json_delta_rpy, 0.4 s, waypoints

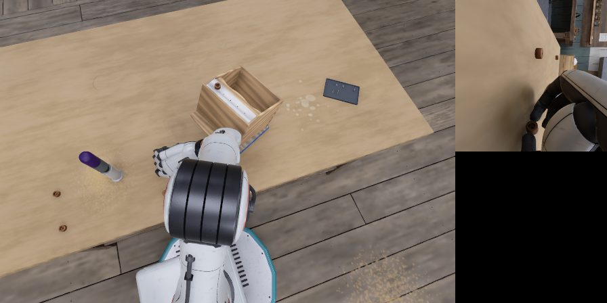R 541 14 6, 66 38 -65, -49 87 0, 11, tips 24 43 154, 25 90 157, 9 62 105, -14 57 94, -30 55 84. Base. Camera 196 -93 838, 32 -13 -94, -32 -95 3

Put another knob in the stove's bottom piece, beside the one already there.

{"arm": {"position": {"x": 0.9, "y": 0.6, "z": -0.7}, "rotation": {"roll": 0.2, "pitch": 0.0, "yaw": 0.3}, "grip": 0.03, "thumb": {"thumb_x": 1.0, "thumb_y": 4.0, "thumb_z": 0.0}, "index": {"index_x": 1.3, "index_y": -6.9, "index_z": 0.0}, "middle": {"middle_x": 0.0, "middle_y": 0.5, "middle_z": 0.4}, "ring": {"ring_x": -0.1, "ring_y": -0.1, "ring_z": 0.4}, "little": {"little_x": 0.7, "little_y": 0.3, "little_z": -0.6}}, "base": {"forward": 0.0, "left": -0.1, "turn_left": 0.0}}
